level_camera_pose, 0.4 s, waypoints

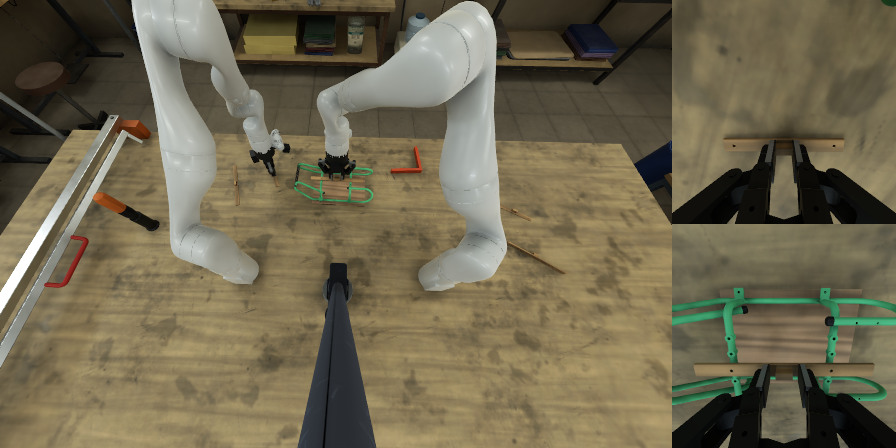R 3 701 514, 0 100 0, 100 0 -6, 31. L -270 772 592, 0 100 -1, 35 0 -94, 17. Camera 803, 0 91 41, 100 0 0
R501675379500600500600500494031 L433693398500600499535500406017

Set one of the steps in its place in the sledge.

R521664375500600500599500488034 L438671395500600500544500410014
